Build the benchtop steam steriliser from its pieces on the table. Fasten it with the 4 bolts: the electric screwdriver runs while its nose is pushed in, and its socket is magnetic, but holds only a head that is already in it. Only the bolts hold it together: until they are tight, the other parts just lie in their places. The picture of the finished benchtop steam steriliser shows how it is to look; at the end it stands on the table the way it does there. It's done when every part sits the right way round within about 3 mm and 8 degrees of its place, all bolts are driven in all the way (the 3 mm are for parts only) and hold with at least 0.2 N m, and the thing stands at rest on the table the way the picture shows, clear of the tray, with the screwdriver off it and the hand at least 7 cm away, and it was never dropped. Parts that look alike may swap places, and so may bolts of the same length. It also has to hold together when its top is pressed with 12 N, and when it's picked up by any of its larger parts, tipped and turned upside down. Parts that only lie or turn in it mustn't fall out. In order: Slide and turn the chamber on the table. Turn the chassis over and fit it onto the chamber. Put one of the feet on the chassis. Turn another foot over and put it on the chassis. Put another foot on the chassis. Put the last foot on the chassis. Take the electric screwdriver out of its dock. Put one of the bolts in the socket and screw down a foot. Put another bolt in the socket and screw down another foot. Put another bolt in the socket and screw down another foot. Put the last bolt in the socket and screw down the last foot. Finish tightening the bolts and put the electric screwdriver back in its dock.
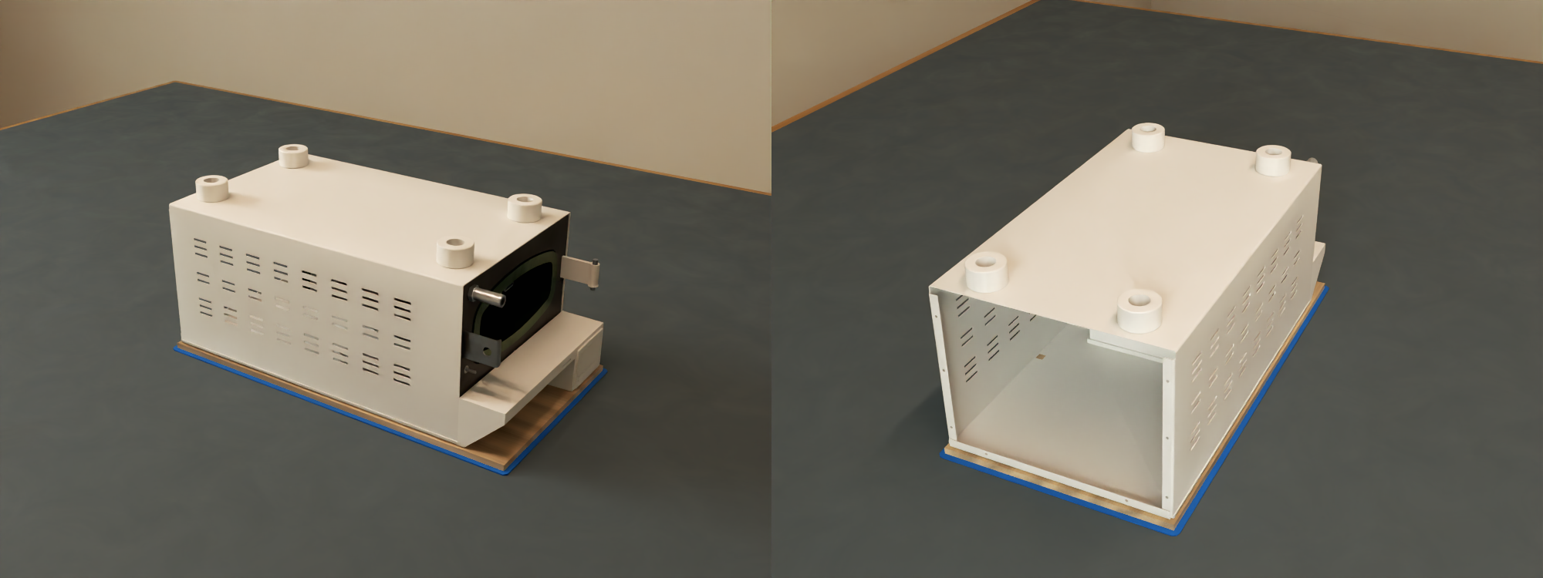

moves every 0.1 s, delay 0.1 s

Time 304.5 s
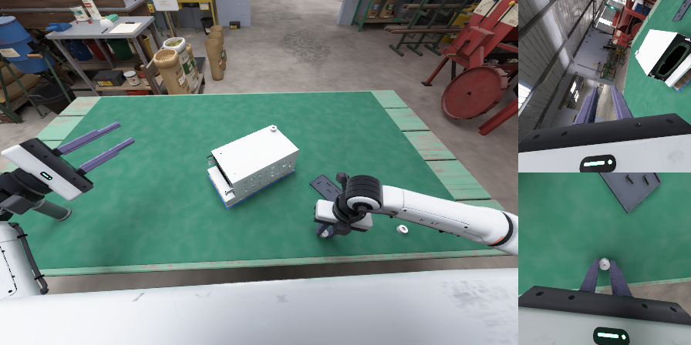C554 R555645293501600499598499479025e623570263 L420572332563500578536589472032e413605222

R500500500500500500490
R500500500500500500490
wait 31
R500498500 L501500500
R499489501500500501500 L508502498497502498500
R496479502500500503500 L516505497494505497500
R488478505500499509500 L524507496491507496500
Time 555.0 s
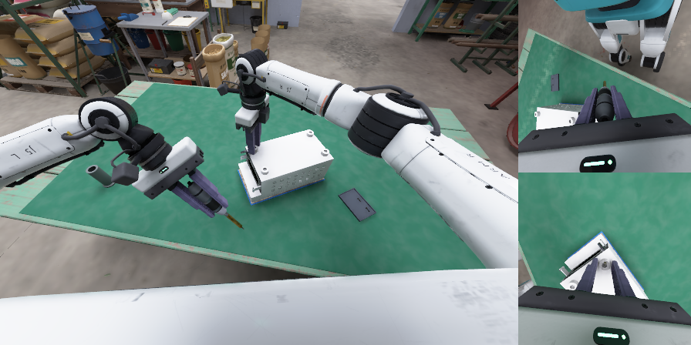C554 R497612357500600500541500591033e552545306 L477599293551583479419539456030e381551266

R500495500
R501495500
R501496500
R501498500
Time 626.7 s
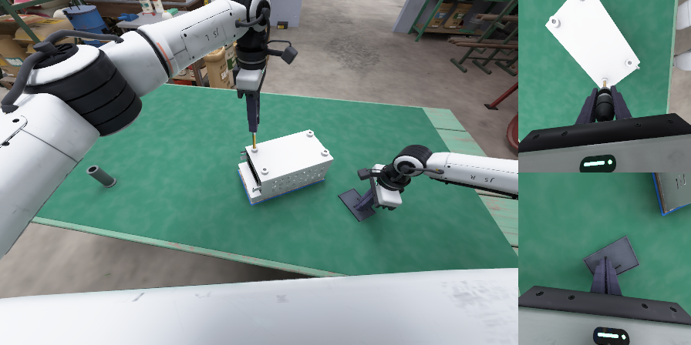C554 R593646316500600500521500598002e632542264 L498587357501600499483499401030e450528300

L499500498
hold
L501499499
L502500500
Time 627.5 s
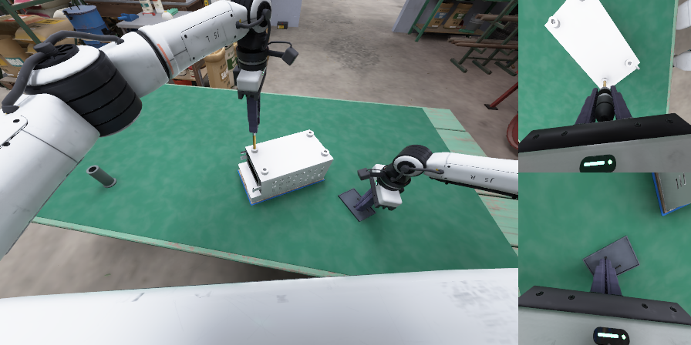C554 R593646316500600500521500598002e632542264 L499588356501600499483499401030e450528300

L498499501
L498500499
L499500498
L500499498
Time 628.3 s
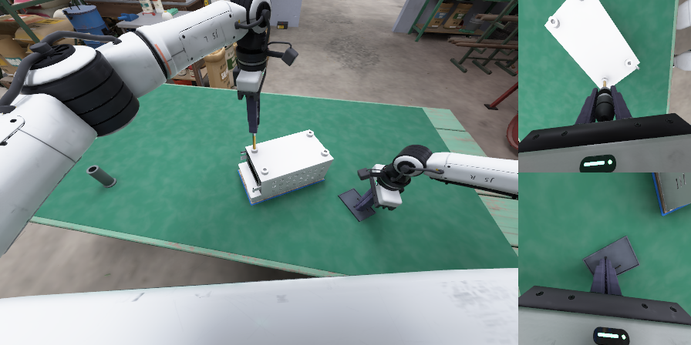C554 R593646316500600500521500598002e632542264 L499588356501600499483499401030e450528300

L500500503
L498500502
L497500501
L498499500
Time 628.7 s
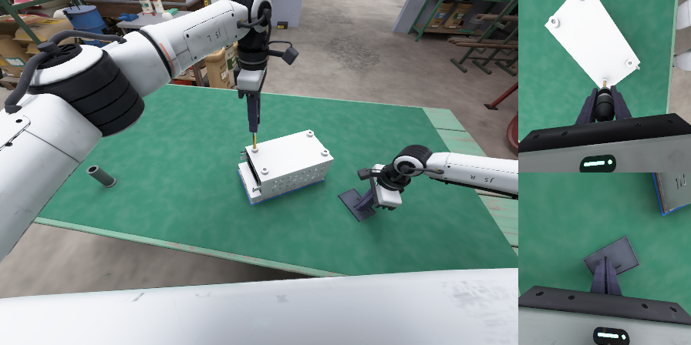C554 R593646316500600500521500598002e632542264 L498588357501600499483499401030e450528300

L500500499
L501499499
hold
L501499500
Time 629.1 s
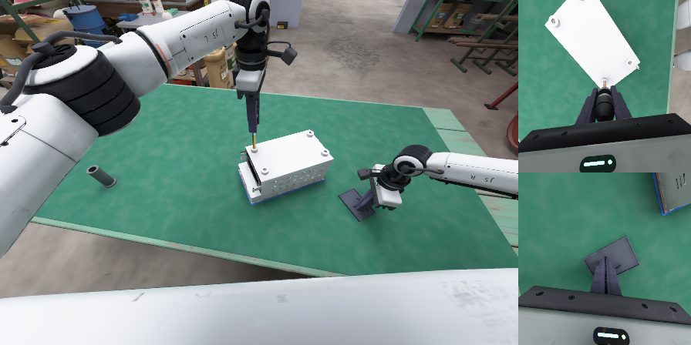C554 R593646316500600500521500598002e632542264 L498588356501600499483499401030e449528300

hold
hold
hold
hold
Le500495500
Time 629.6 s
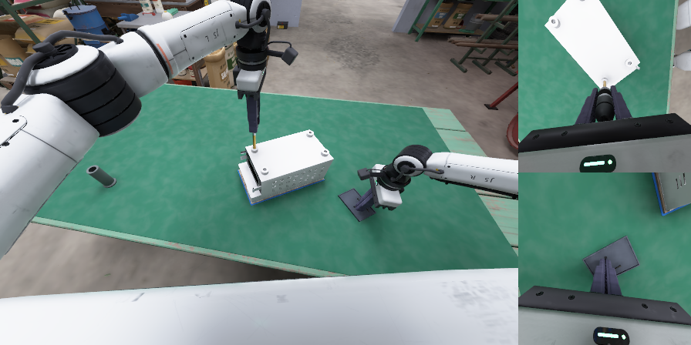C554 R593646316500600500521500598002e632542264 L499588356501600499483499401030e450528300

hold
hold
hold
hold
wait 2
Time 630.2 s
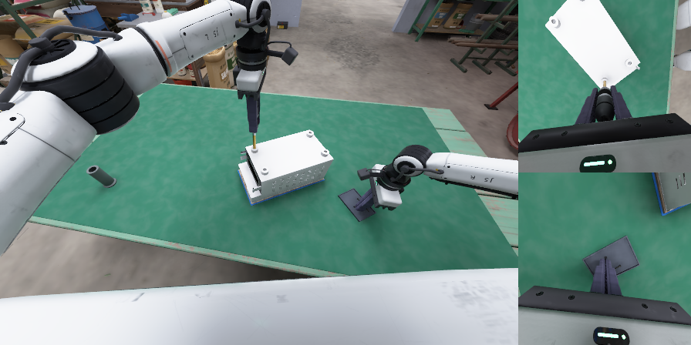C554 R593647316500600500521500598002e632542264 L498588357501600499483499401030e450527300

hold
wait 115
L500500499
L499502499
L499503500
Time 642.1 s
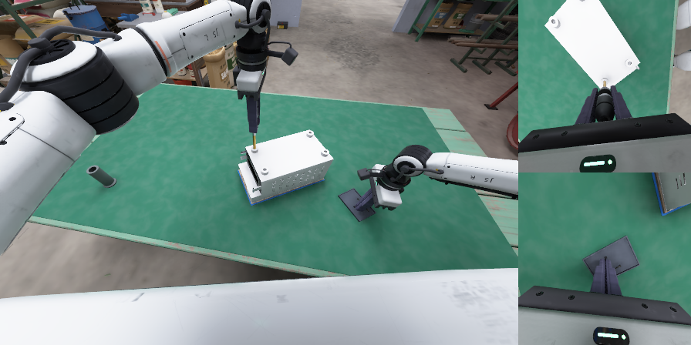C554 R593647316500600500521500598002e632542264 L498588356501600499483500401030e449527300

L499504500
hold
L499504500
hold
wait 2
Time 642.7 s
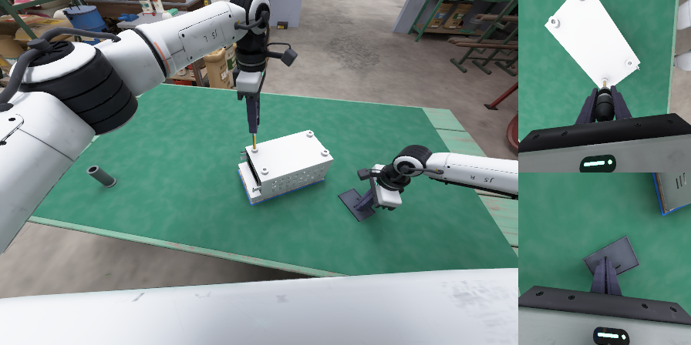C554 R593647316500600500521500598002e632542264 L498588356501600499483500401030e449528300

hold
L499504500
hold
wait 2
L500504500
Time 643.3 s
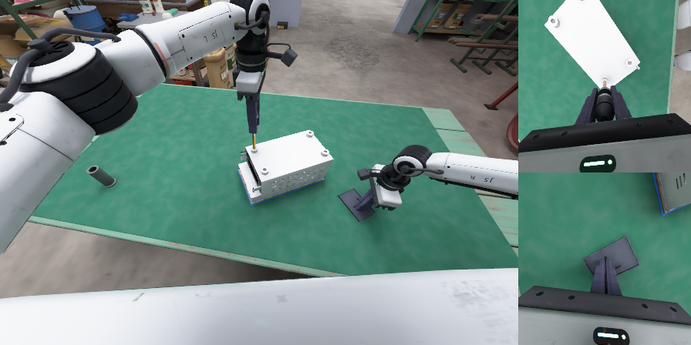C554 R593647316500600500521500598002e632542264 L498588356501600499483500401030e449528300

hold
hold
hold
hold
L500504500
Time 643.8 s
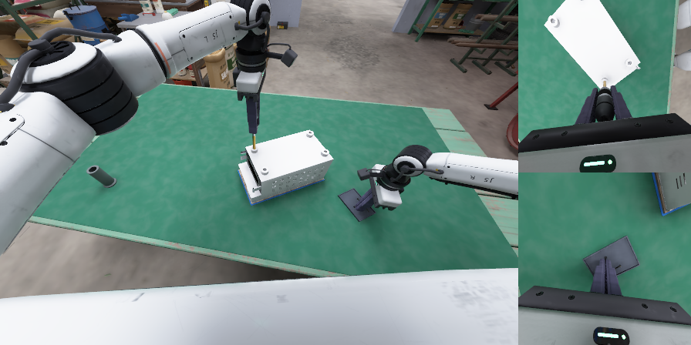C554 R593647316500600500521500598002e632542264 L498588356501600499483500401030e449528300

hold
hold
L500504500
hold
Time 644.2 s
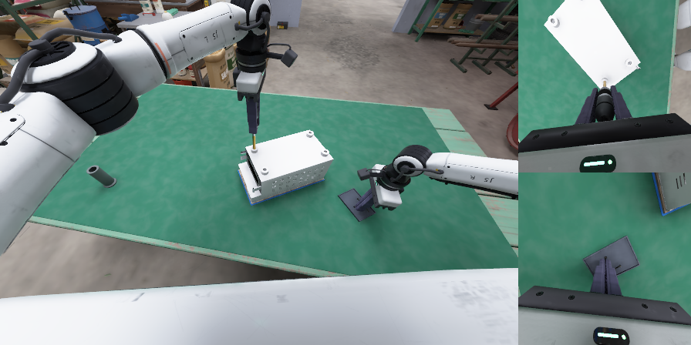C554 R593647316500600500521500598002e632542264 L498588356501600499483500401030e449528300

L500504500
hold
hold
L500504500
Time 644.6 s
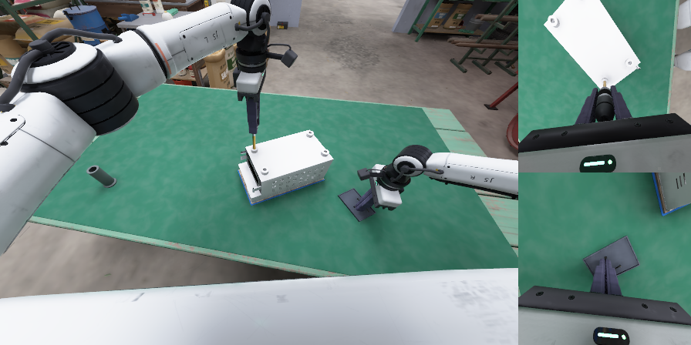C554 R593647316500600500521500598002e632542264 L498589356501600499483500401030e449528300

hold
hold
hold
hold
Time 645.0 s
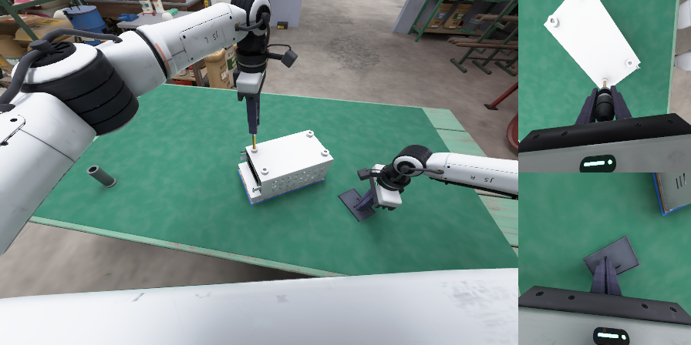C554 R593647316500600500521500598002e632542264 L498589356501600499483500401030e449528300

L500504500
hold
L500505501
hold
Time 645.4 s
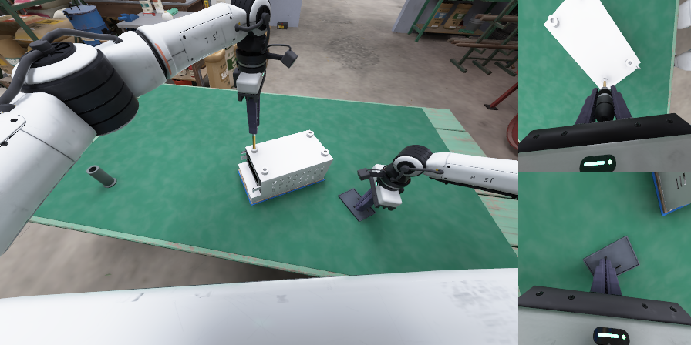C554 R593647316500600500521500598002e632542264 L498589357501600499483499401030e449528300

L500504500
hold
hold
hold
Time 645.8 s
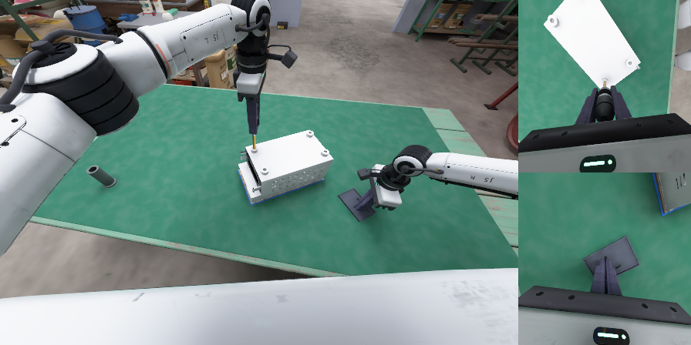C554 R593647316500600500521500598002e632542264 L498589357501600499483500401030e449528300

hold
hold
hold
L500504500
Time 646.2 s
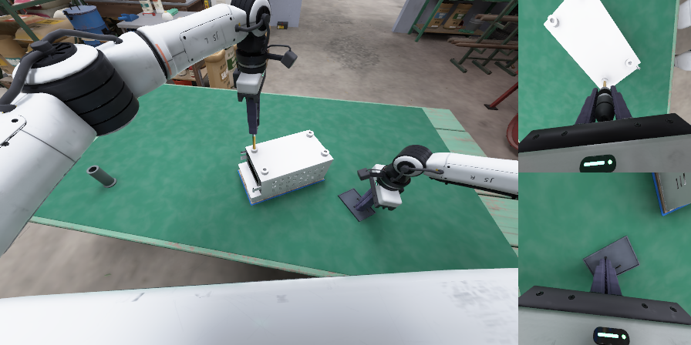C554 R593647316500600500521500598002e632542264 L498589356501600499483499401030e449528300

hold
hold
hold
L500504501
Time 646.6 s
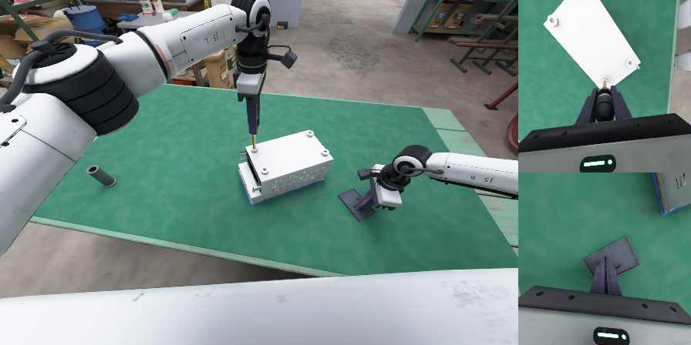C554 R593647316500600500521500598002e632542264 L498589356501600499483500401030e449528300

hold
hold
L500504500
hold
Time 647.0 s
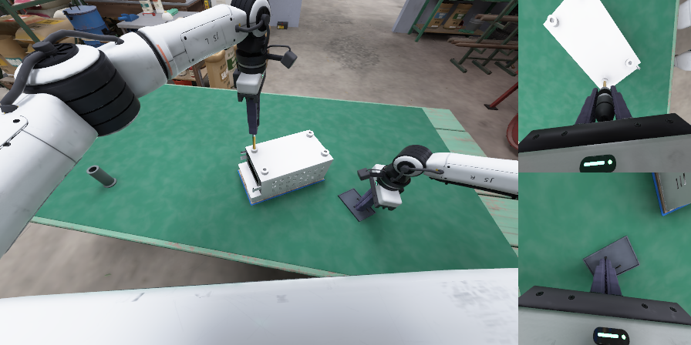C554 R593647316500600500521500598002e632542264 L498589357501600499483499401030e449528300

hold
hold
hold
L500504500
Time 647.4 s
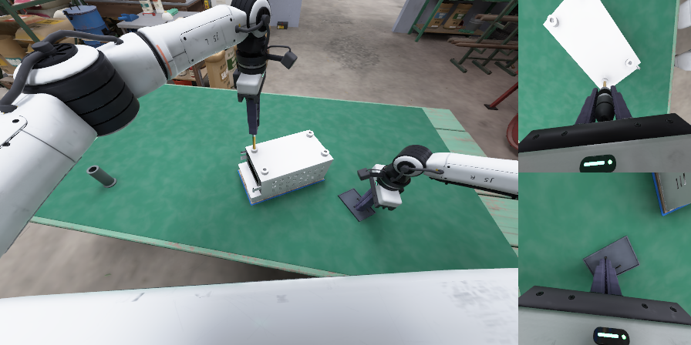C554 R593647316500600500521500598002e632542264 L498589357501600499483499401030e449528300

hold
hold
hold
hold
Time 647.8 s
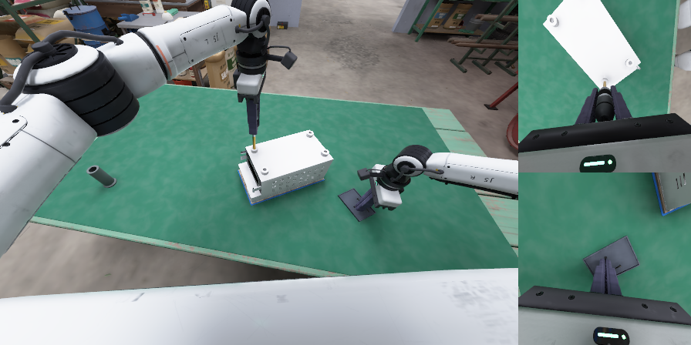C554 R593647316500600500521500598002e632542264 L498589356501600499483500401030e449528300

hold
hold
L500504501
hold
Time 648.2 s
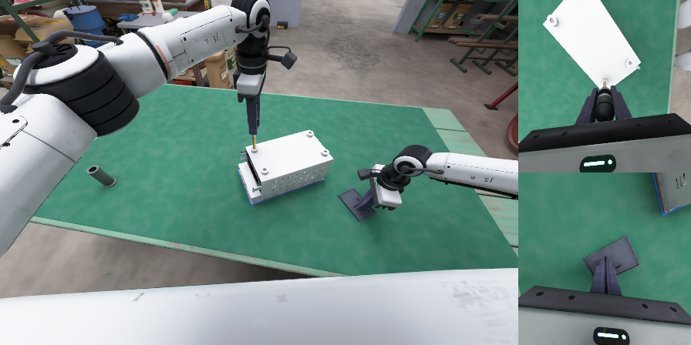C554 R593647316500600500521500598002e632542264 L498590357501600499483499401030e449528300

L500505501
hold
hold
L500505501
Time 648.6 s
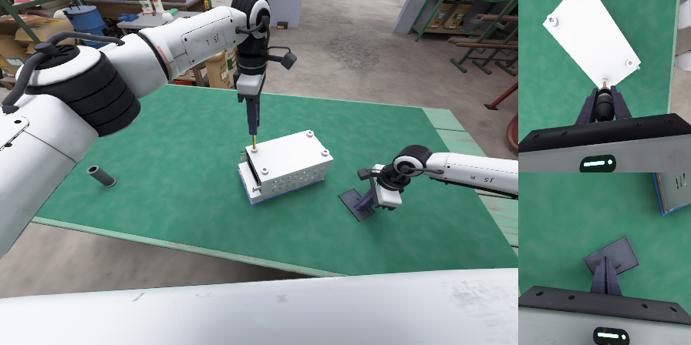C554 R593647316500600500521500598002e632542264 L498590357501600499483499401030e449528300

hold
hold
hold
L500505500
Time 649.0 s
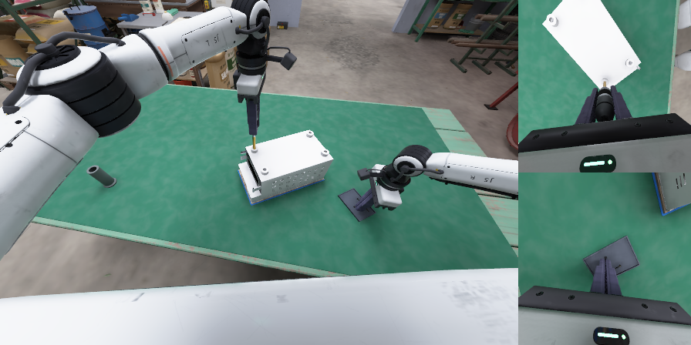C554 R593647316500600500521500598002e632542264 L498590357501600499483499401030e449529300

hold
L500505501
hold
hold
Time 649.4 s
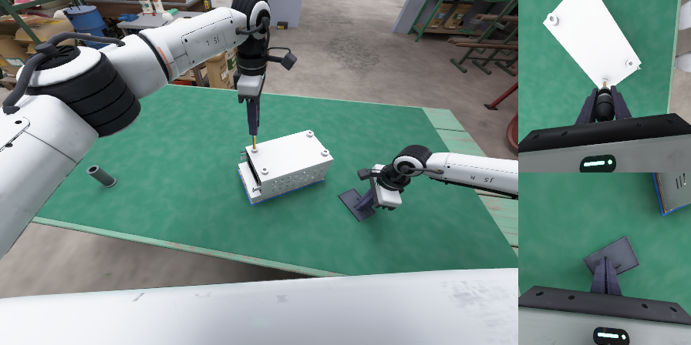C554 R593647316500600500521500598002e632542264 L498590357501600499484499401030e449529300

hold
hold
hold
hold
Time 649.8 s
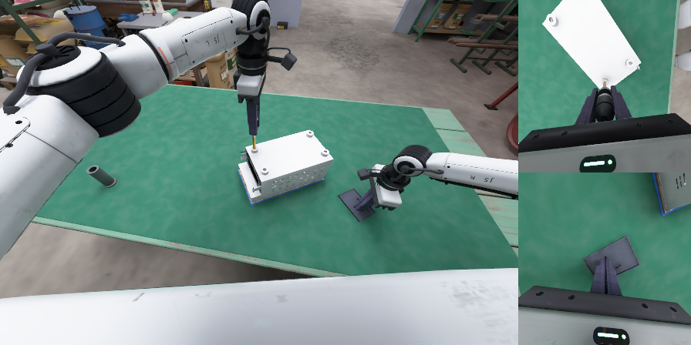C554 R593647316500600500521500598002e632542264 L498590357501600499483499401030e449529300

hold
hold
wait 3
Le500498500
hold
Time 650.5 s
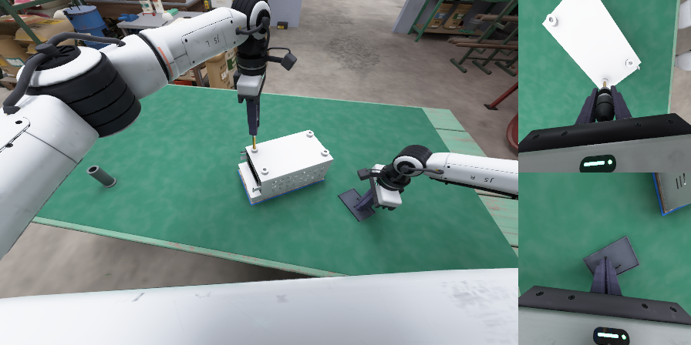C554 R593646316500600500521500598002e632542264 L498590357501600499483499401030e450528300

hold
hold
hold
hold
hold
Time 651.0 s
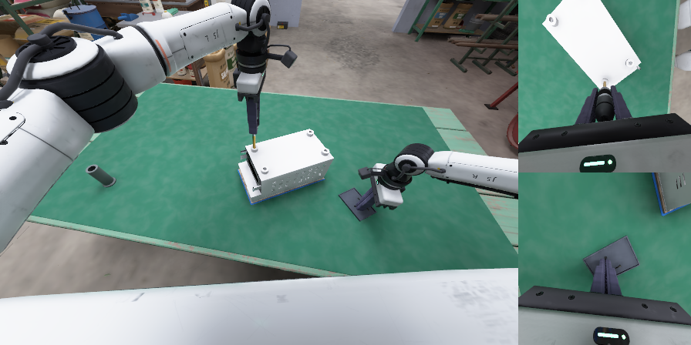C554 R593645316500600500521500598002e632541264 L498589357501600499483499401030e450527300

hold
hold
hold
hold
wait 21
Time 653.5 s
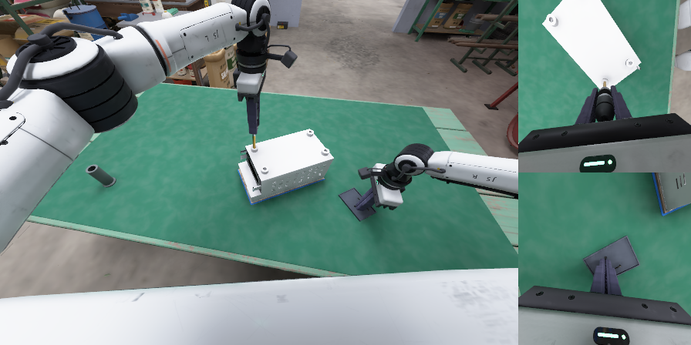C554 R593645316500600500521500598002e632541264 L498589357501600499483499401030e450527300

hold
hold
hold
hold
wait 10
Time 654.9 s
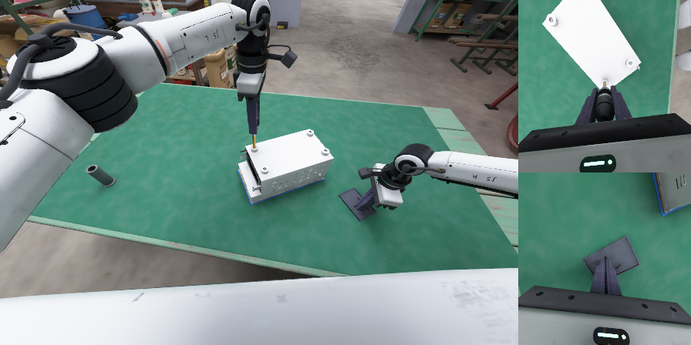C554 R593645316500600500521500598002e632541264 L498589357501600499483499401030e450527300

hold
hold
hold
hold
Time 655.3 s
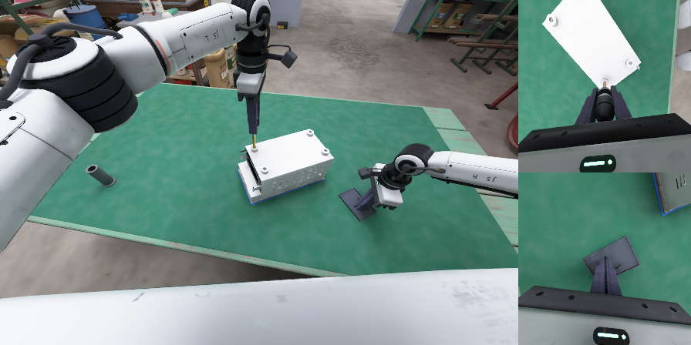C554 R593645316500600500521500598002e632541264 L498589357501600499483499401030e450527300

hold
hold
hold
hold
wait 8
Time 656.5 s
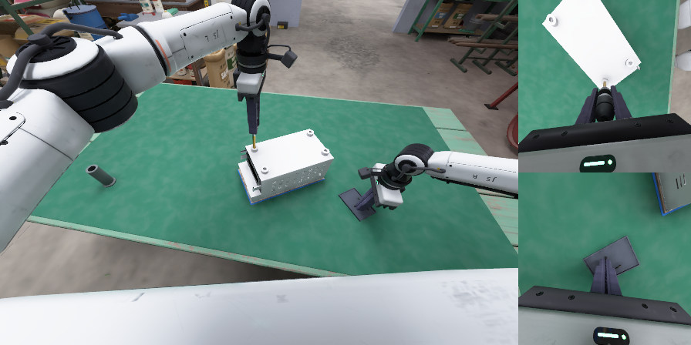C554 R593645316500600500521500598002e632541264 L498589357501600499483499401030e450527300

hold
hold
hold
hold
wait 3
